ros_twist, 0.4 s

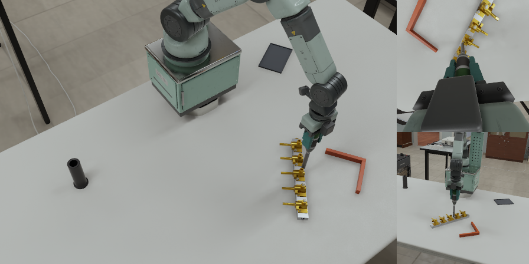R 483 91 185, 0 0 -100, 0 -100 0, 31. Camera 962 -648 1276, -50 35 -79, 57 82 0

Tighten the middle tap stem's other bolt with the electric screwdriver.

twist: {linear: {x: 0.000, y: 0.000, z: -0.021}, angular: {x: 0.00, y: 0.00, z: 0.00}}
gripper: {position: 0.022}
